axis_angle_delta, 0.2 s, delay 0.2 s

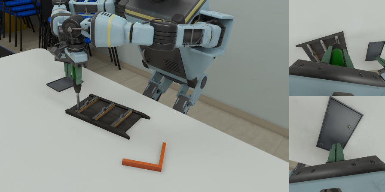R 418 -293 794, 0 0 -100, 60 -80 0, 2. L 577 -35 921, 0 0 -100, -33 -94 0, 31. Base. Camera 1242 784 1461, -70 -51 -50, -63 77 8

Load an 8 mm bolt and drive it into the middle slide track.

right position: 0.0 0.0 0.0; gripper: 0.0
left position: 0.0 0.0 -0.1; rotation: 0.69 0.73 -0.02 0.2; gripper: 0.0
base: 0.0 0.0 0.0
